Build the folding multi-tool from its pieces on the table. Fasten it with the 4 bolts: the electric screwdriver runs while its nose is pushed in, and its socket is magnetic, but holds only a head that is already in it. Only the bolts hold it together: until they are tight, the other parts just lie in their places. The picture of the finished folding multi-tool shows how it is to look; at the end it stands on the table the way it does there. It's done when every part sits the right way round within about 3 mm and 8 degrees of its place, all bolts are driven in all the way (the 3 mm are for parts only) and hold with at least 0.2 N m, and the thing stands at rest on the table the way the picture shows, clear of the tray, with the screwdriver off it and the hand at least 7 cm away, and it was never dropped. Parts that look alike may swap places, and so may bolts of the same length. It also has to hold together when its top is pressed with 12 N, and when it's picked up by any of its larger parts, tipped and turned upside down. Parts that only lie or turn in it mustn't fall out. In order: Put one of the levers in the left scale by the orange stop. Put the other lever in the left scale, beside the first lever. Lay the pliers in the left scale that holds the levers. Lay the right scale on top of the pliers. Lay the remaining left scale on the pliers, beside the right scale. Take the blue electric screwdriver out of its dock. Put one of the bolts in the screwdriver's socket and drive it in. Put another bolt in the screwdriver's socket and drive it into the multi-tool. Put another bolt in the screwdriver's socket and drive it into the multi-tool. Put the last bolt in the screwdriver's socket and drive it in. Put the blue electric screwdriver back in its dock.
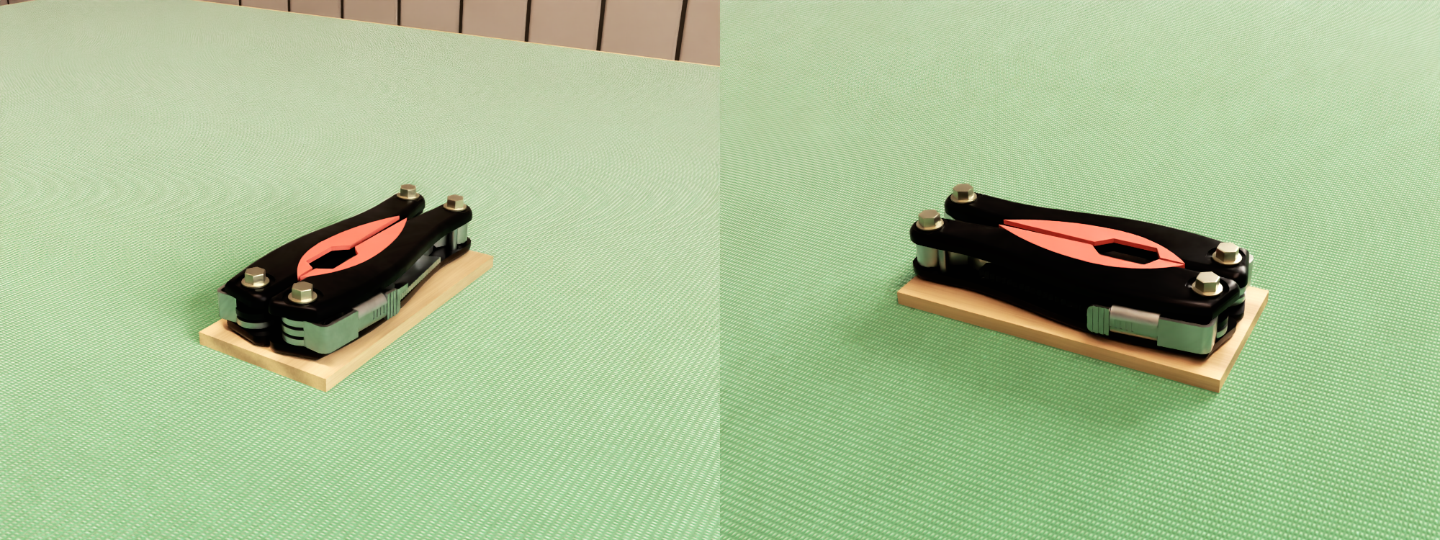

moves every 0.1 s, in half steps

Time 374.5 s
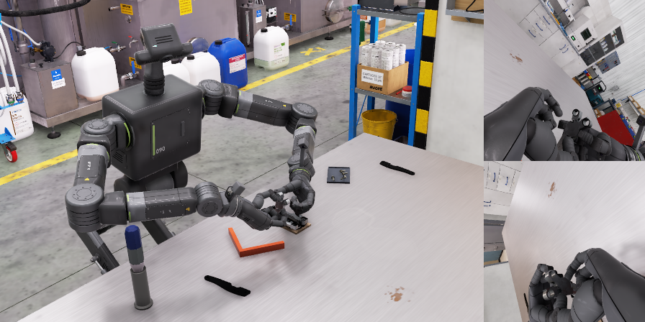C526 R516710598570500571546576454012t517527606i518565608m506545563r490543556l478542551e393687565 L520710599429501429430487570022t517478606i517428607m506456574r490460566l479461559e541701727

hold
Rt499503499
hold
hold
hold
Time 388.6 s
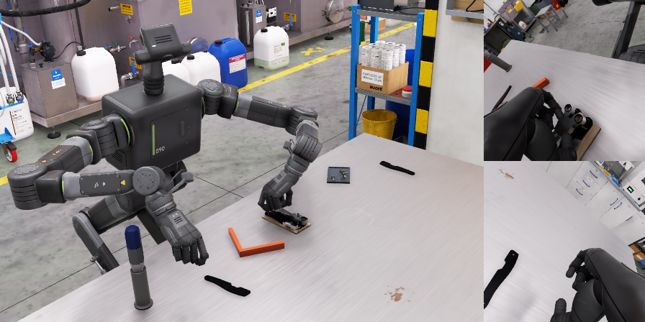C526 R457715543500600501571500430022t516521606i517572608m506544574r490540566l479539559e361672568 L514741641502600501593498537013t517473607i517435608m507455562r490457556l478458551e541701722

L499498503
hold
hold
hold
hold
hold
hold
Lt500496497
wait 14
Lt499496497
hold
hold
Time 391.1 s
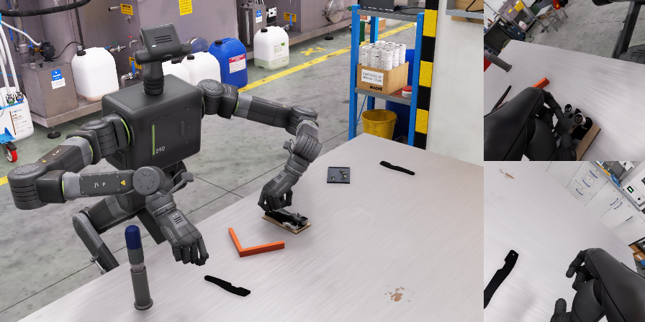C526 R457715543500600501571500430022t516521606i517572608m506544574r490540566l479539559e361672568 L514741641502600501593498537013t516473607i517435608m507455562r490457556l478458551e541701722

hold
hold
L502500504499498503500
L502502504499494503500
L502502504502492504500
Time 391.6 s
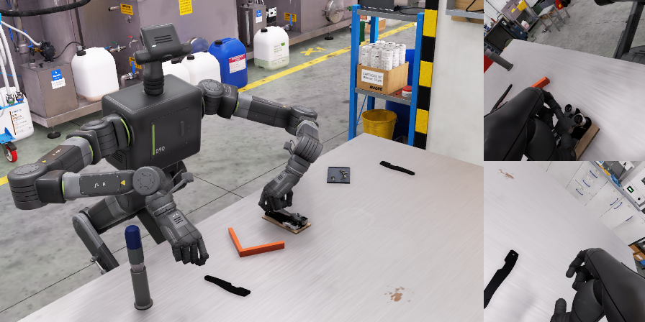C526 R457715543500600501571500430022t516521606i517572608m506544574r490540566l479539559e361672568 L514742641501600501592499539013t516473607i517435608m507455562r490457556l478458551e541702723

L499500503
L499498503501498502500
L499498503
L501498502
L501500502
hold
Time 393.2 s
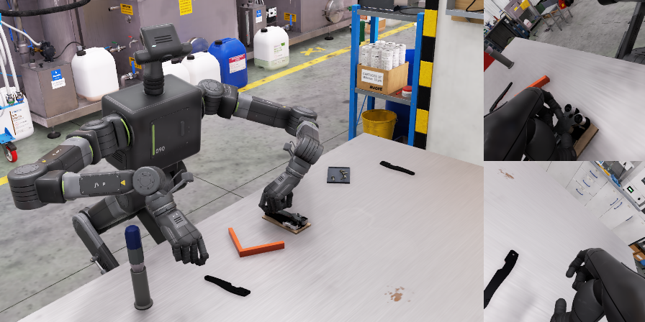C526 R457715543500600501571500430022t516521606i517572608m506544574r490540566l479539559e361672568 L514743641500600502591500540013t516473607i517435608m507455562r490457556l478458551e541702723

hold
hold
L499498503
L497498504
hold
L497498504
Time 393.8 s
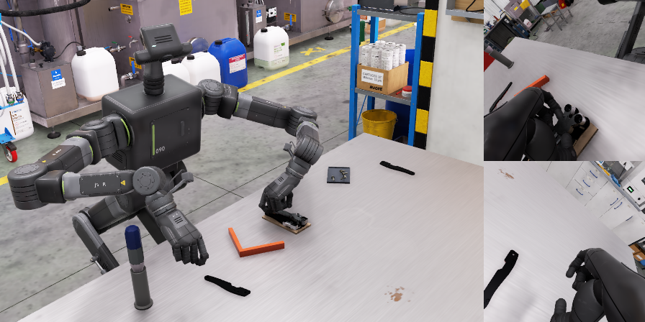C526 R457716543500600501571500430022t516521606i517572608m506544574r490540566l479539559e361672568 L514743641500600502591500541013t516473607i517435608m507455562r490457556l478458551e541702724

hold
L499498503
L502498504
hold
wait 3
L499498503
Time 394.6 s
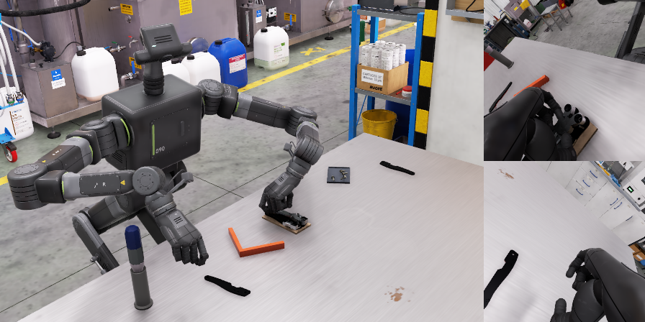C526 R457715542500600501571500430022t516521606i517572608m506544574r490540566l479539559e361672568 L514743641500600502591500540013t516473607i517435608m507455562r490457556l478458551e541702724

hold
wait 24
L499500503
L498504501
L498508501
L499510503498498501500
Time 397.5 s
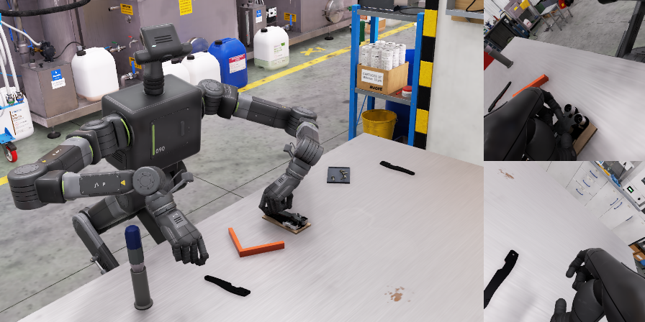C526 R457715543500600501571500430022t516521606i517572608m506544574r490540566l479539559e361672568 L514744641500600502591500540013t516473607i517435608m507455562r490457556l478458551e541703724

L500506504
hold
Lt499496498
hold
hold
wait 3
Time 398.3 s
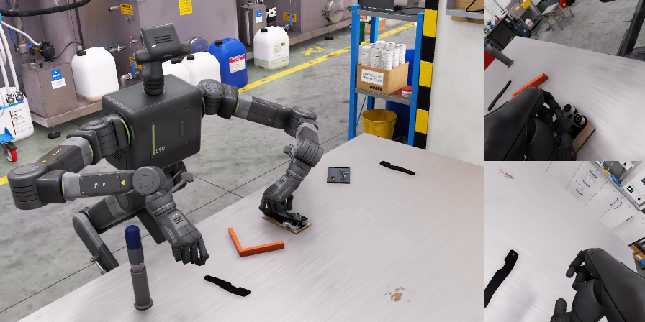C526 R457715543500600501571500430022t516521606i517572608m506544574r490540566l479539559e361672568 L514745641499600501591500541013t516473607i517435608m507455562r490457556l478458551e540703724

hold
hold
hold
hold
hold
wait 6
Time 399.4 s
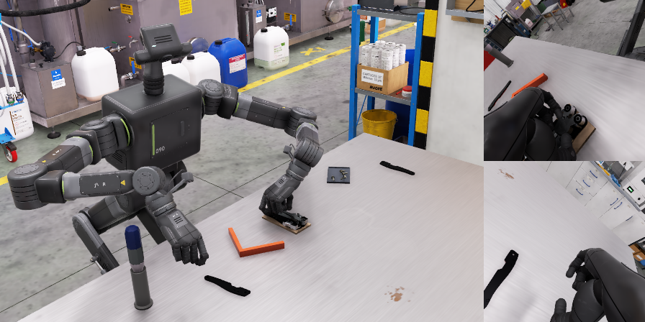C526 R457715543500600501571500430022t516521606i517572608m506544574r490540566l479539559e361672568 L514745641499600501591500541013t516473607i517435608m507455562r490457556l478458551e540703724

hold
hold
hold
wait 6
Lt500498499i501504499
Lt500499500i500501500
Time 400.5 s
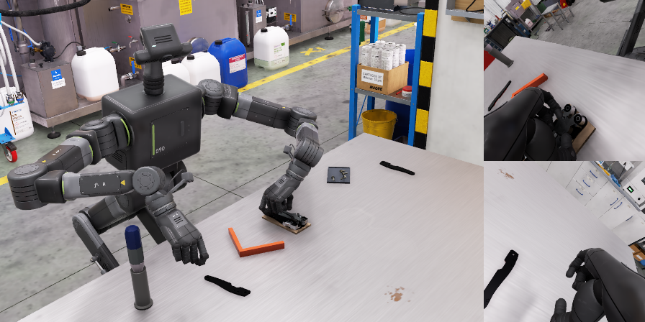C526 R457715543500600501571500430022t516521606i517572608m506544574r490540566l479539559e361672568 L514745641499600501591500541013t516473607i517435608m507455562r490457556l478458551e540703724

Lt500501500i500499500
Lt500502500i500499500
Lt500503500i500498499
Lt500503500i500498499
Lt499505500i499496499
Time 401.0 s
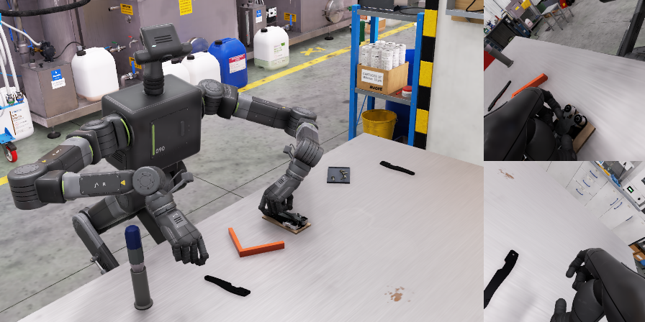C526 R457715543500600501571500430022t516521606i517572608m506544574r490540566l479539559e361672568 L514745642499600501591500541017t516475607i517432608m507455562r490457556l478458551e540703724

Li499497500
hold
Lt500499500
Lt500499500
hold
hold
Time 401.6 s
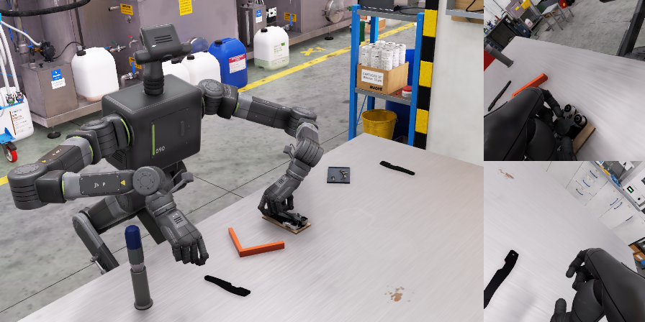C526 R457715543500600501571500430022t516521606i517572608m506544574r490540566l479539559e361672568 L514745642499600501591500541021t515478606i517429608m507455562r490457556l478458551e540703724

hold
hold
hold
hold
hold
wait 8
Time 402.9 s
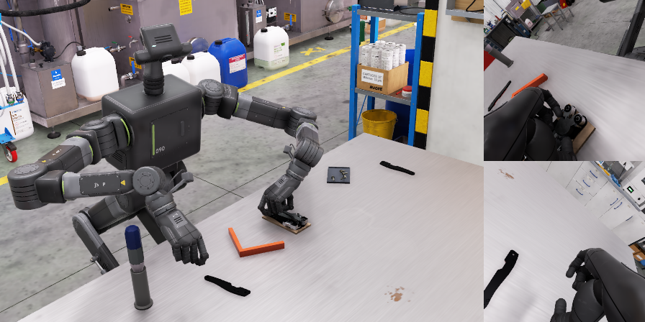C526 R457715543500600501571500430022t516521606i517572608m506544574r490540566l479539559e361672568 L514745642499600501591500541021t515478606i517429608m507455562r490457556l478458551e540703724

hold
hold
hold
hold
hold
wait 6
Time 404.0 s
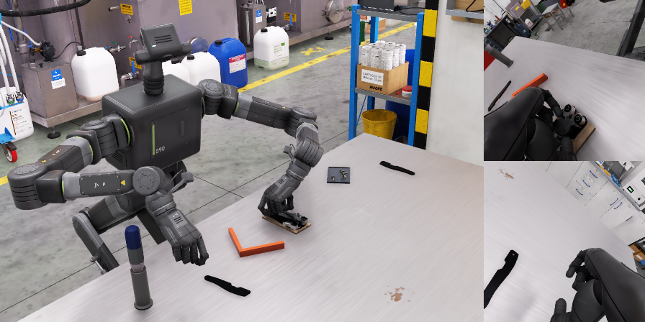C526 R457715543500600501571500430022t516521606i517572608m506544574r490540566l479539559e361672568 L514745642499600501591500541021t515478606i517429608m507455562r490457556l478458551e540703724

hold
hold
hold
hold
hold
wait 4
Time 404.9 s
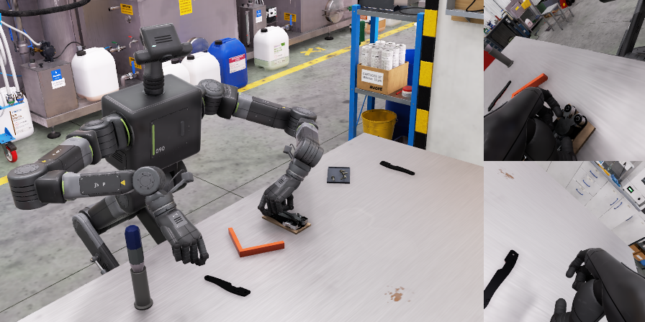C526 R457715543500600501571500430022t516521606i517572608m506544574r490540566l479539559e361672568 L514745642499600501591500541021t515478606i517429608m507455562r490457556l478458551e540703724

hold
hold
hold
hold
hold
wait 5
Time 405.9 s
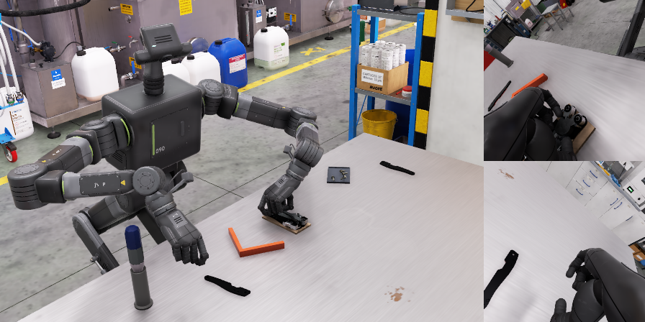C526 R457715543500600501571500430022t516521606i517572608m506544574r490540566l479539559e361672568 L514745642499600501591500541021t515478606i517429608m507455562r490457556l478458551e540703724

hold
hold
hold
hold
hold
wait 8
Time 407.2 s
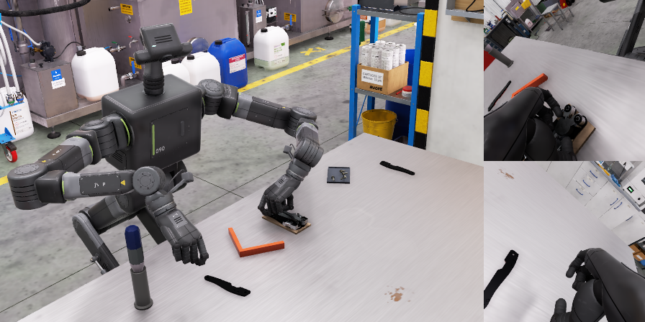C526 R457715543500600501571500430022t516521606i517572608m506544574r490540566l479539559e361672568 L514745642499600501591500541021t515478606i517429608m507455562r490457556l478458551e540703724

hold
hold
hold
hold
hold
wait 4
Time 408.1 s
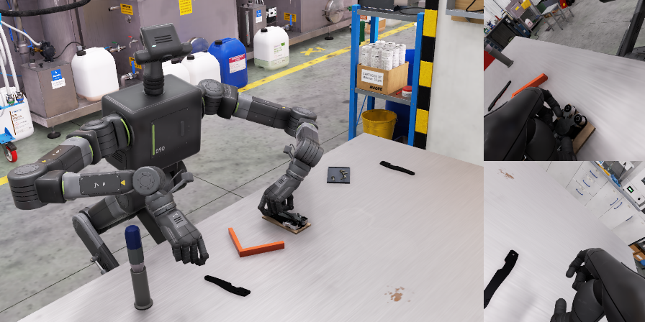C526 R457715543500600501571500430022t516521606i517572608m506544574r490540566l479539559e361672568 L514745642499600501591500541021t515478606i517429608m507455562r490457556l478458551e540703724

hold
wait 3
L499492503
L499484503
L501470502t501499500m500501503r500502502l500501502
L499460503m500502507r500501503l500501503
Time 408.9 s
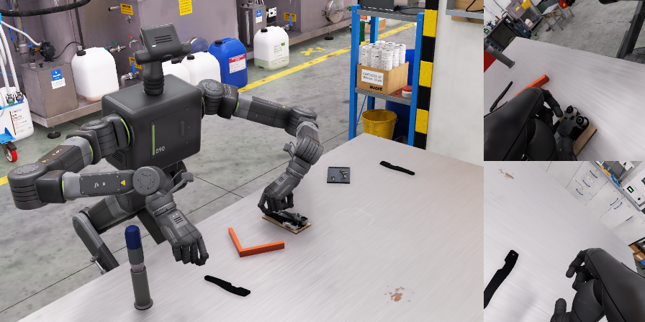C526 R457715543500600501571500430022t516521606i517572608m506544574r490540566l479539559e361672568 L514743642499600501591500541021t515478606i517429608m507455563r490457556l478458551e541703724

L496454502m500502508r500502507l501502506
L496458500t501500500m500501507r500500505l500501504
L500466500t501500500m500499505r500501503l500500503e506480495
L501476502r500500502l500500502
Lm500499502r500500502
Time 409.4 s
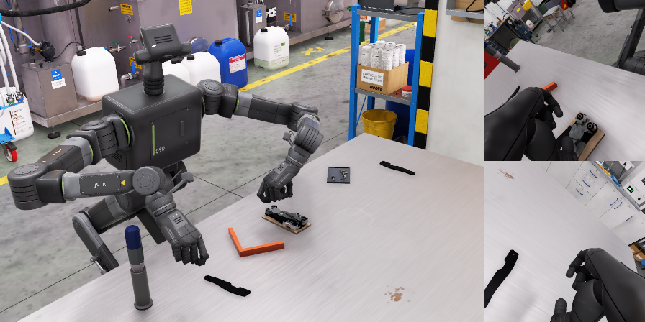C526 R457716543500600501571500430022t516521606i517572608m506544574r490540566l479539559e361672568 L514734641499600501591500541020t517477606i517429608m507456573r490459563l478460557e542698723

Lr500500502
Lr500500502l500500501
hold
Lr500501501
Lr500501501l501501501
B500505500
B500517500
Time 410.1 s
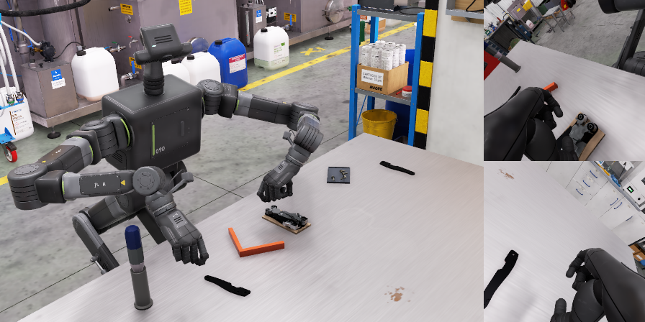C526 R458716543500600501571500430022t516521606i517572608m506544574r490540566l479539559e362672568 L514733642499600501591500541020t517477606i517429608m507456574r490460566l479461559e543698724

R502496504 B500533500
B500547500
B500555501
B500556501
B500549500
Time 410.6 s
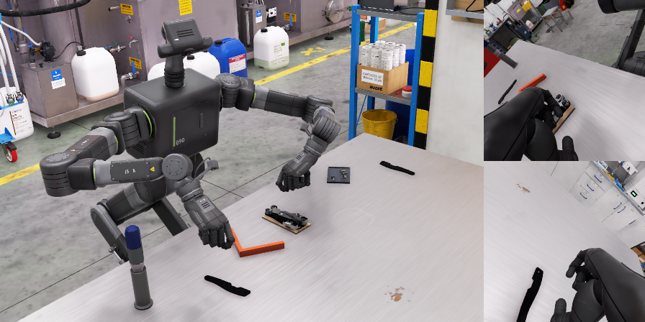C526 R475715560500600501571500430022t516521606i517572608m506544574r490540566l479539559e378672584 L531733659499600501591501542020t517477606i517429608m507456574r490460566l479461559e559698741

B500537500
B500520500
hold
hold
hold
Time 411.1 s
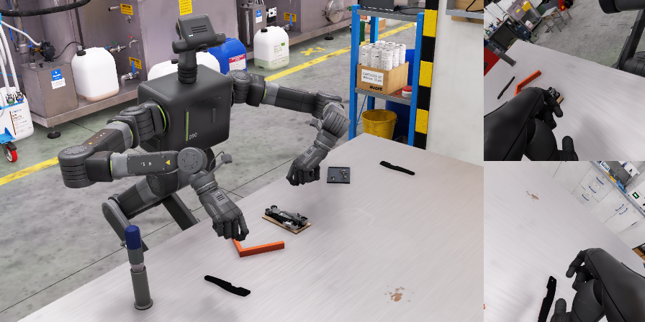C526 R481716566500600501571500430022t516521606i517572608m506544574r490540566l479539559e384672591 L537733665499600501591500541020t517477606i517429608m507456574r490460566l479461559e566698747

hold
hold
hold
hold
hold
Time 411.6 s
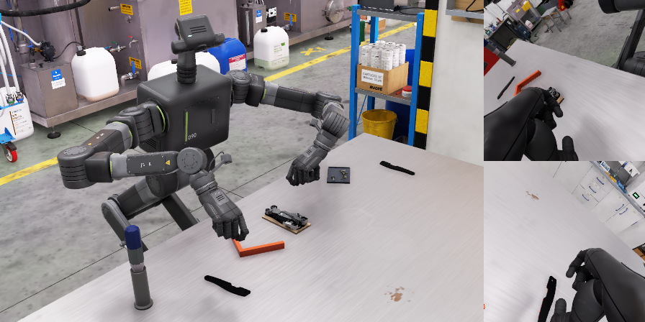C526 R481715566500600501571500430022t516521606i517572608m506544574r490540566l479539559e385672591 L537733665499600501591500541020t517477606i517429608m507456574r490460566l479461559e565698747

hold
hold
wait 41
Rt500501500
R499498503500504500500 L502496504500496500500
R498502501500508500500 L505492502500492500500
